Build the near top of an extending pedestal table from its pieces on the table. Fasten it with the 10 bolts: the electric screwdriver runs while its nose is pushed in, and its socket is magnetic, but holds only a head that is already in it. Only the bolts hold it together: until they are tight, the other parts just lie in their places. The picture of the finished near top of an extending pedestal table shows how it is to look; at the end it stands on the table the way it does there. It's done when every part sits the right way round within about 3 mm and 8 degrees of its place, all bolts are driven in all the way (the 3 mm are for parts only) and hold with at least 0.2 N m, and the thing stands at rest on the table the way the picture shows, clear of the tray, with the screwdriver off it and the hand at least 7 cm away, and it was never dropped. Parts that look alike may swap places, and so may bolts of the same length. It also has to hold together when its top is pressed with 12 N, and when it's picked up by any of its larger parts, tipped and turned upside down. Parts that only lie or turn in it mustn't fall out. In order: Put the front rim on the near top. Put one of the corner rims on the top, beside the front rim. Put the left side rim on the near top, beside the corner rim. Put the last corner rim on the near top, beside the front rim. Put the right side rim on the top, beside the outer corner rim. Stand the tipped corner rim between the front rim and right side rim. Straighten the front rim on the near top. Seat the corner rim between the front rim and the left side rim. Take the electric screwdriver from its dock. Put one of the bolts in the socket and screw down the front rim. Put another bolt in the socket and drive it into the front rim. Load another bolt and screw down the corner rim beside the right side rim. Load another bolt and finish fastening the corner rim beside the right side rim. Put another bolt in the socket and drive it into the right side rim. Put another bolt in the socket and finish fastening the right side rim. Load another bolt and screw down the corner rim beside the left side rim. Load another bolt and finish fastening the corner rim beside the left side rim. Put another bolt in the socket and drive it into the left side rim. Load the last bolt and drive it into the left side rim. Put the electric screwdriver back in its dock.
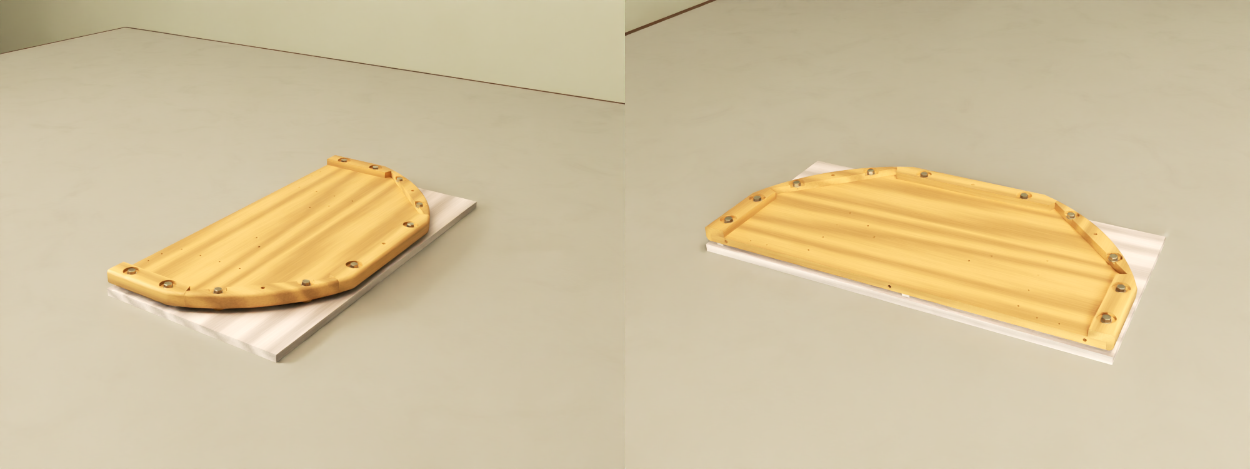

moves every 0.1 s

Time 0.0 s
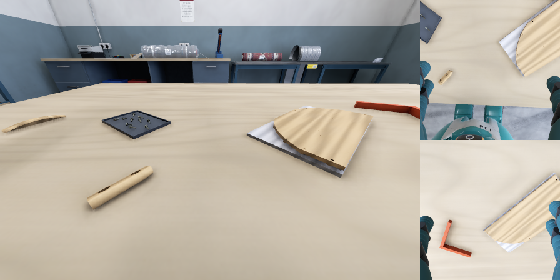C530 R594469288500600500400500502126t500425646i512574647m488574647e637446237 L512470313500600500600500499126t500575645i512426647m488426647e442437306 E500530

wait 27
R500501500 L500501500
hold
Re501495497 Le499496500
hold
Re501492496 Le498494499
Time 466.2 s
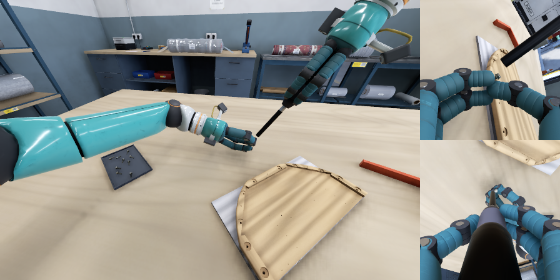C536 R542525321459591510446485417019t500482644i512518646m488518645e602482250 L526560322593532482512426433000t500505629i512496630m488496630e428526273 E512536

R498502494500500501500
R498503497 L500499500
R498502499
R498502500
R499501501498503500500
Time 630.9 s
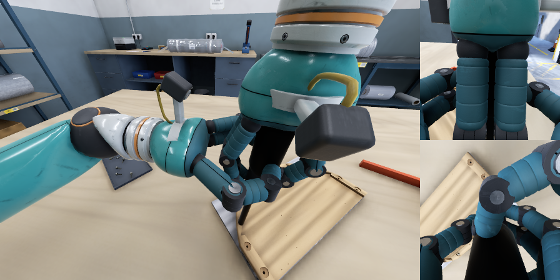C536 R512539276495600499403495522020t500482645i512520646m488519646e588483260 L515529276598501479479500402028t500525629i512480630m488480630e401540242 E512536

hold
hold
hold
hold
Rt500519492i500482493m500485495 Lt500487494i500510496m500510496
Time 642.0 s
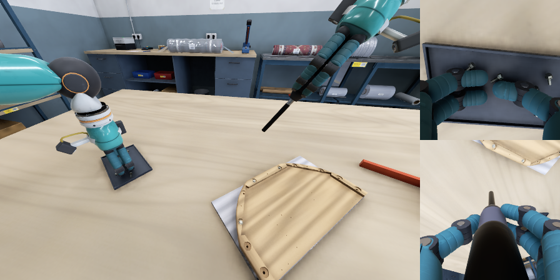C536 R546521322457590507447481417018t500483644i512519646m488518646e602477251 L434575316500600500429500571005t500512629i512490630m488490630e379504267 E512536

L499500500m500498501
L499501500i500497502m500498501
L499502500t500501501
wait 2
Lt500495500i500504500m500505500
Li500505500
Lt500495500m500505500
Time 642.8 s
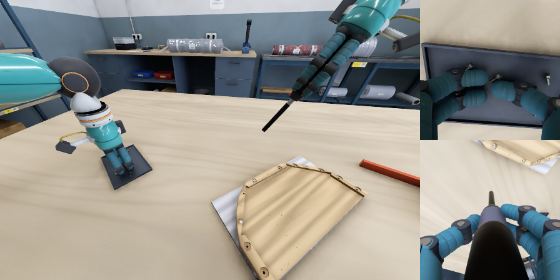C536 R546521322457590507447481417018t500483644i512519646m488518646e602477251 L434575316500600500429500571003t500510630i512490631m488490631e379503267 E512536

Lt500496500i500505500m500505500
Lt500499499i500502499m500502499
Lt500496497i500504498m500504498
Lt500494496i500505497m500506497
Lm500505498
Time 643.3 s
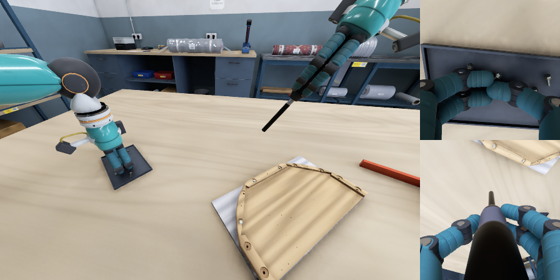C536 R546521322457590507447481417018t500483644i512519646m488518646e602477251 L434575316500600500429500571000t500505628i512495629m488496629e379503267 E512536

Lt500497498i500502499m500502499
Lt500499500i500501500m500500501
hold
hold
Lm500501500
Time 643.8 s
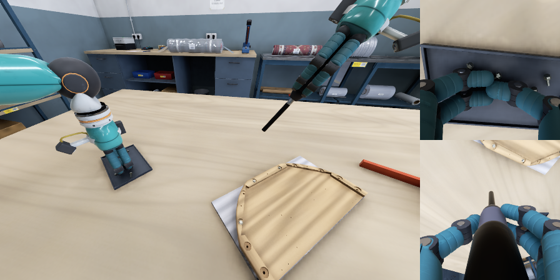C536 R546521322457590507447481417018t500483644i512519646m488518646e602477251 L434575316500600500429500571000t500505628i512495629m488497630e379503267 E512536

hold
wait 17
R499500500 L500499500
R497504500m500479492 L499493500
R494507501 L500486501500499500500t500498499
R494508501 L503478502500496498500
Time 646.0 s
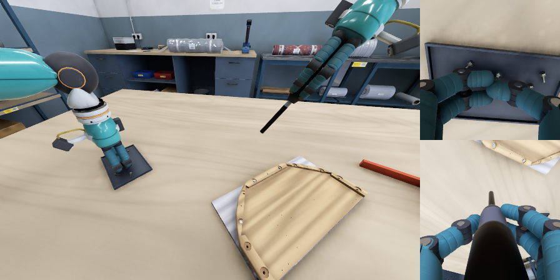C536 R545523323457590507447481417018t500483644i512519646m488518646e601478252 L434573316500600500429500571000t500505629i512495630m488496630e378502267 E512536

R496508500500500501500 L509476502499491496500i500502499
L519484502497480492500
R499500500m500478491 L528493502495470489500
L532498503493466487500
R500499500 L532499503491467487500
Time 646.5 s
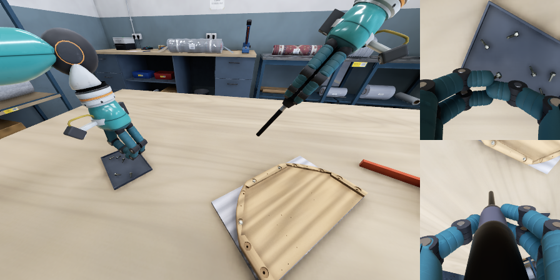C536 R543525323456590507447481417018t500483644i512519646m488518646e601480252 L446564317517598497408517534000t500505629i512495630m488496630e381505268 E512536

L532498504490467488500
L532497504488467488500
L532496504486468488500
L533496503485468489500
L534497502483469489500
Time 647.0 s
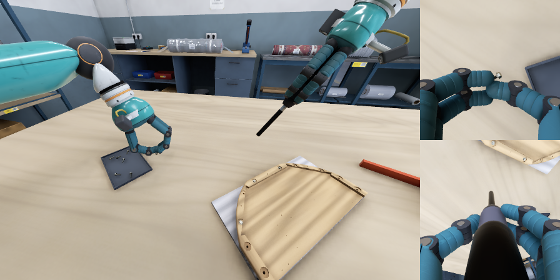C536 R543525323456590507447481417018t500483644i512519646m488518646e601480252 L462563319540591492410537475000t500505629i512495630m488496630e389513269 E512536

L533498502481470489500
L532499503480471489500
L532499504479472490500
L532500504477473490500
L532499504476474490500
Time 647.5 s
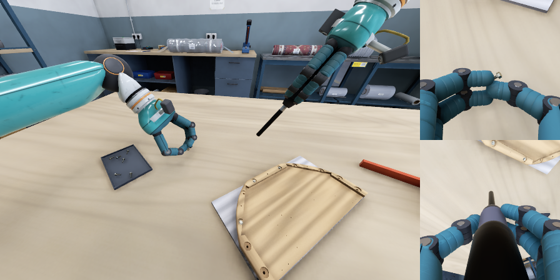C536 R543525323456590507447481417018t500483644i512519646m488518646e601480252 L483561320564576488453527416000t500505629i512495630m488496630e400522268 E512536

L533499504474476491500
L534497504473477491500
L533497504472478491500
L531497504471480491500
L532497504470481491500
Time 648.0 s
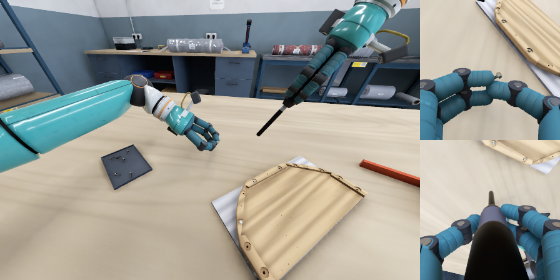C536 R543525323456590507447481417018t500483644i512519646m488518646e601480252 L502560322582556484494480402000t500505629i512496630m488496630e414528268 E512536

L533497503469482491500
L534498503468485492500
L533499503469487493500
L531502500477491494500
L527505497486494496500
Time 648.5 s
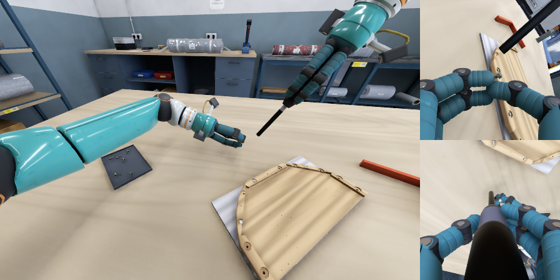C536 R543525323456590507447481417018t500483644i512519646m488518646e601480252 L521559323592534482511430429000t500505629i512496630m488496630e430530269 E512536

L519504498494497499500
L511503499498499500500
hold
L501501499
hold
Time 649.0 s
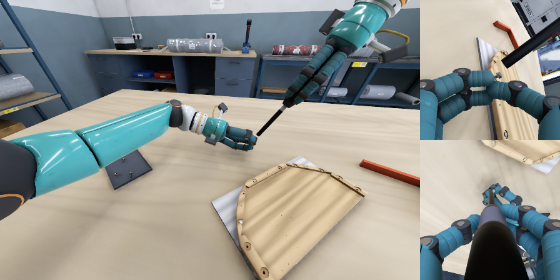C536 R543525323456590507447481417018t500483644i512519646m488518646e601480252 L526560322593531482512426434000t500505629i512496630m488496630e435530269 E512536

hold
hold
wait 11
R499500498
R498501496
R499502496
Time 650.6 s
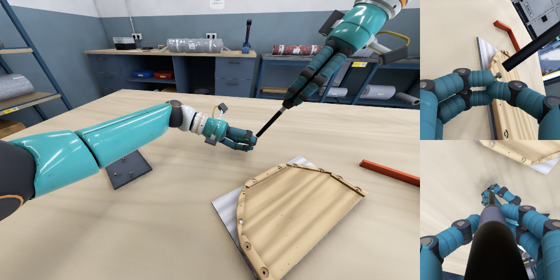C536 R543526322456590507447481417018t500483644i512519646m488518646e601480251 L526560322593531483512426434000t500505629i512496630m488496630e435530269 E512536

R499502497 L500499500
R499502499
R499502500
R498502500
R498501500499501500500
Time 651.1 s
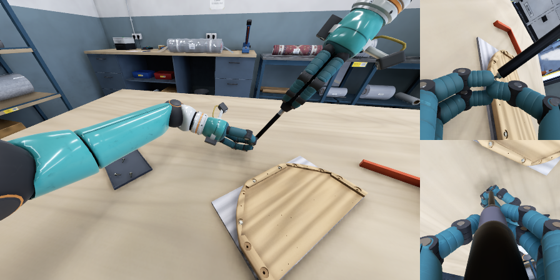C536 R542527321456590507447481417018t500483644i512519646m488518646e601481251 L526560322593531483513426434000t500505629i512496630m488496630e435530269 E512536

R499500500496507500500
R500501499493515501500
R500501499489523502500
R501501499485530503500e502497499 L500500500
R500500499483534503500 Li500502499
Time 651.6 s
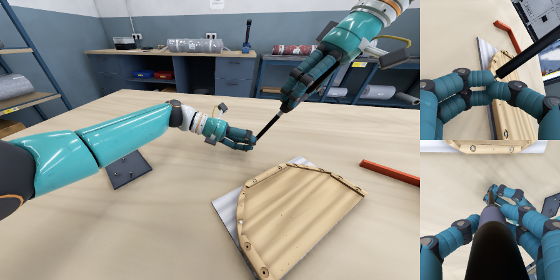C536 R542528321456589507421465450018t500483644i512519646m488518646e602481251 L526560322593531483512426434000t500505629i512495630m488496630e435530269 E512536

R500500500482536503500
R500500499482536503500i500473487
R500500499482535504500
R500500499484531503500
R500500499489522502500e501496500
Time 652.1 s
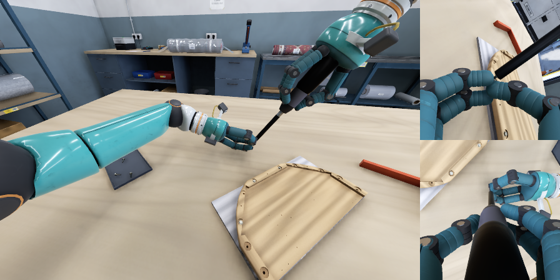C536 R542528321455589507413454518018t500483644i512519646m488518646e602480250 L526560322593531482513426434000t500505629i512495630m488496630e435530269 E512536

R499500500499501500500
R499500500509482499500t500528485
R499500501515471498500
R500500501517466497500
R499500501518464497500
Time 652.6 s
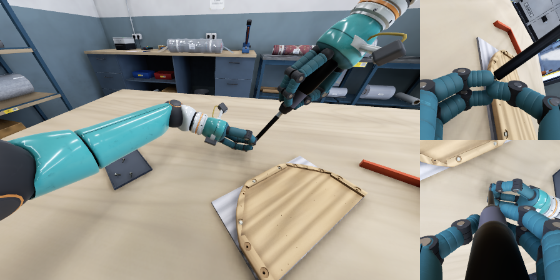C536 R542529321455589507413459471018t500483644i512519646m488518646e602481251 L526560322593531483512426434000t500505629i512495630m488496630e435530269 E512536

R499500500518463497500e499500501
R499500500519463497500
R498499500518465497500
R498500500514471497500
R499500500509481498500
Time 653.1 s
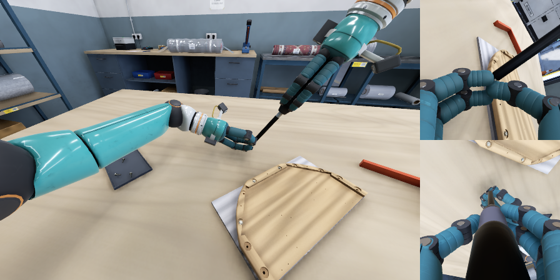C536 R541529321457590507447481417018t500483644i512519646m488518646e601482251 L526560322593531483513426434000t500505629i512495630m488496630e435530269 E512536

R499500500500500500500
R499500500491518502500
R500500500486528503500
R500500500484531503500e501496500
R500501500483533503500
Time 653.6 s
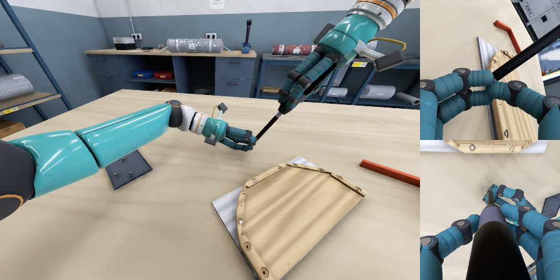C536 R541529321456590506421465450018t500483644i512519646m488518646e601481251 L526560322593531483512426434000t500505628i512495630m488496630e435530269 E512536

R500501500483533503500
R501501499485530503500
R500501499488524502500
R500501499494513501500 Lt500498499i500503499m500502499
R500501500498504501500
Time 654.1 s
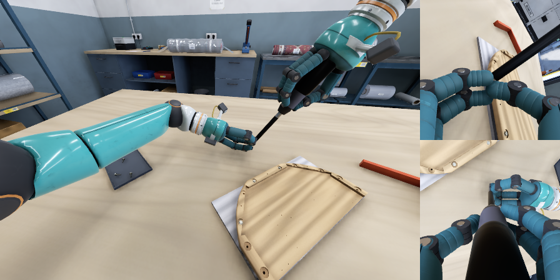C536 R541529321455589507411456493018t500483644i512519646m488518646e601481251 L526560322593531483512426434000t500504629i512495630m488496630e435530269 E512536

hold
R499500500
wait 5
Lt500499499i500502499m500501499
Lt500499500i500501500m500501500
Lt500501500i500499500m500499500
Lt500503500i500497500m500497500
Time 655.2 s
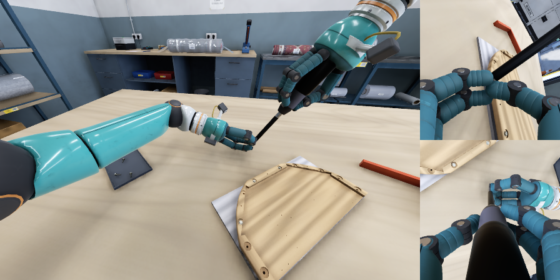C536 R541529321455589506411455494018t500483644i512519646m488518646e601481251 L526560322593531482512426434000t500504629i512495630m488496630e435530269 E512536

Lt500505500i500496500m500496500
Lt500508501i500493500m500493500
Lt500509501i500493500m500493500
L500501500t500508501
Lt500506500i500498500
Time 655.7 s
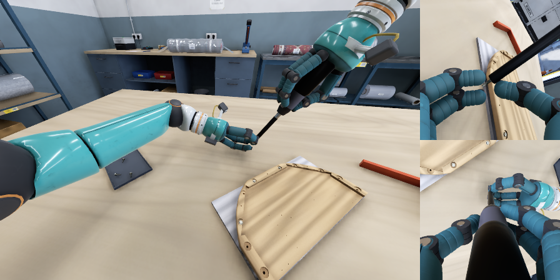C536 R541530321455589507411455494018t500483644i512519646m488518646e601481251 L526560322593531483512426434008t500513629i512487630m488489630e435530269 E512536

Lt500501500
Lt500501500i500499500m500498500
hold
R501498500
R501497499
R502495499
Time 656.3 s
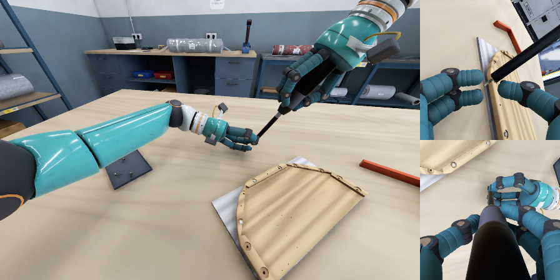C536 R541529321455589506411455494018t500483644i512519646m488518646e602481251 L526560322593531482512426434014t500517629i512485631m488486630e435530269 E512536

R502493499
R503493499 Lt500499500
R503494500
R503495500
hold
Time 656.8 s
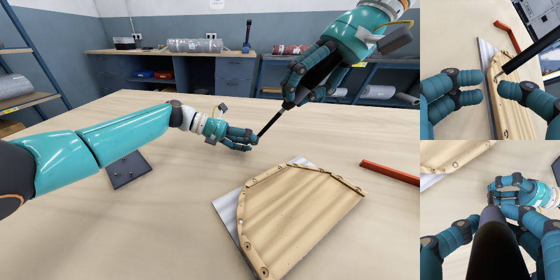C536 R543526321455589506411455494018t500483644i512519646m488518646e602480250 L526560322593531483512426434014t500516629i512485631m488486630e435530269 E512536

hold
hold
hold
hold
hold
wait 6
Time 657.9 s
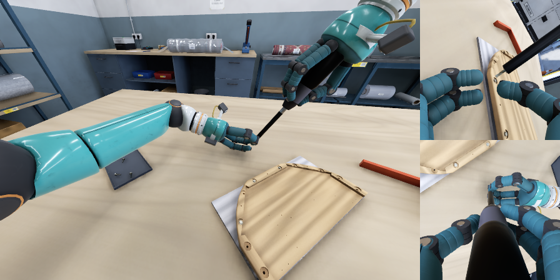C536 R543526321455589506411455494018t500483644i512519646m488518646e602480250 L526560322593531483512426434013t500516629i512485631m488486630e435530269 E512536

hold
hold
hold
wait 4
R501497499 L496499500
R502492498500500499500 L490497501
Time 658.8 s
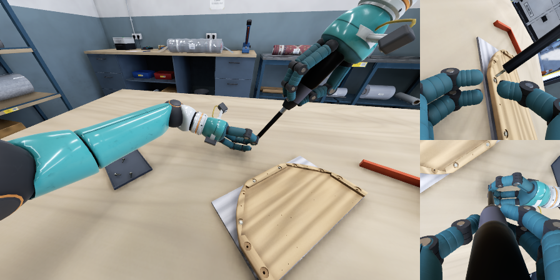C536 R543526321455589506411455494018t500483644i512519646m488518646e603479250 L526560322593531482512426434013t500516629i512485631m488486630e434530269 E512536

R496490492500500496500 L481491500503500499500t500503500i500498500m500497500e480502498
R485493482499500492500e500487502 L472483495507501498500
R474498474497500487500 L469476485512501497500t500507500i500493500m500493500
R466501470497500485500 L471470474518501496500t500506500
R463503468497500484500 L472467468522501496500t500507500i500493500m500493500
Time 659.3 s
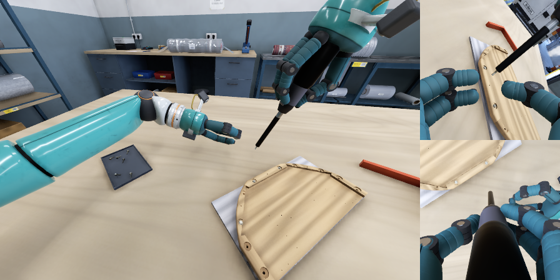C536 R533524310471596504404471495018t500483644i512519646m488518646e600474253 L512550317594531488509439421024t500521629i512480631m488480630e417535261 E512536

R463502468497500483500 L472467468523501496500t500507500i500493500m500493500
R464502469497500483500 L471468467523502495500i500494500m500494500
R466505471497500485500 L471469466523502496500t500509502i500491501m500491501
R473509476497500488500e469495517 L474469466523501497500t500505500i500495500m500495500
R484514484498500493500 L477469467523501497500t500507505i500490507m500490507
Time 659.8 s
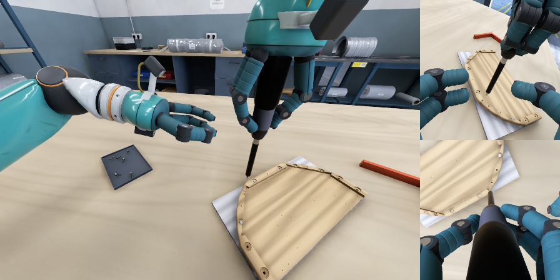C536 R515527294500600498400500496018t500483644i512519646m488518646e584469264 L496532299596528500506479402045t500532630i512470631m488470631e397538242 E512536

R494515492499500497500 L486475473519501498500t500502501i500496502m500496503
R499512497 L498485483512501499500t500505506i500493507m500493507
R501507500 L506492492506501499500t500505506m500496505
L508498497503500499500
L507500499i500499502
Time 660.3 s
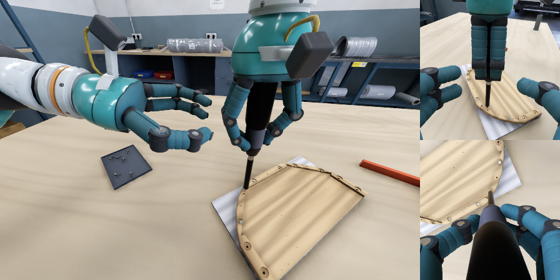C536 R514533292503600497400503496018t500483644i512519646m488518646e581472265 L494524291597525505505500400060t500539638i512461639m488461639e392538236 E512536

hold
hold
hold
Lt500501500
hold
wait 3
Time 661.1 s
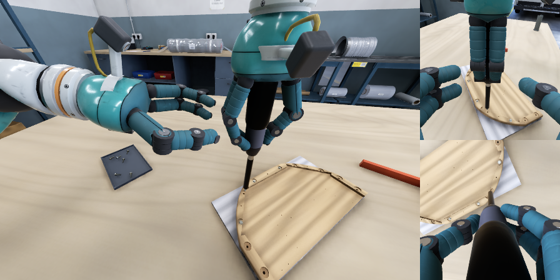C536 R514533292503600498400503496018t500483644i512519646m488518646e581472265 L495524291597525505505500400062t500540639i512461640m488461640e393538236 E512536

hold
hold
hold
hold
hold
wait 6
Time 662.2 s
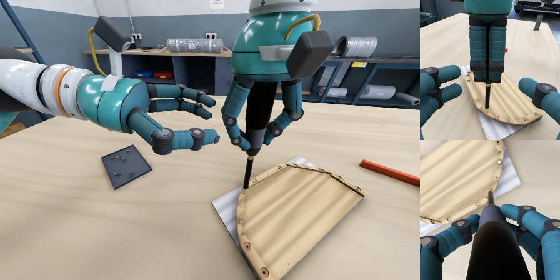C536 R514533292503600498400503496018t500483644i512519646m488518646e581472265 L495524291597525505505500400062t500540639i512461640m488461640e393538236 E512536

hold
hold
Rt500527486
hold
hold
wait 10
